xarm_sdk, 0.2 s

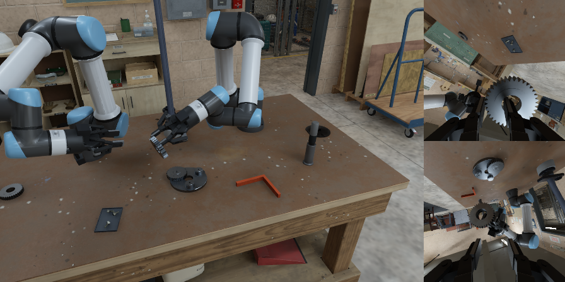R 503 -275 310, -25 94 -24, -95 -19 25, 45. L 475 -125 268, 26 -90 -35, 75 42 -51, 31. Camera 1419 -227 825, -81 25 -52, 30 95 -1
right.set_servo_cartesian([503.0, -274.7, 310.3, 134.2, 69.6, -122.9])
right.set_gripper_position(445)
left.set_servo_cartesian([474.8, -124.5, 268.2, -124.0, 51.7, 168.2])
left.set_gripper_position(312)

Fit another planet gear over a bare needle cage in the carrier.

right.set_servo_cartesian([499.3, -275.4, 310.7, 149.6, 62.1, -108.9])
left.set_servo_cartesian([470.1, -106.5, 242.7, -136.1, 46.3, 160.7])
left.set_gripper_position(0)
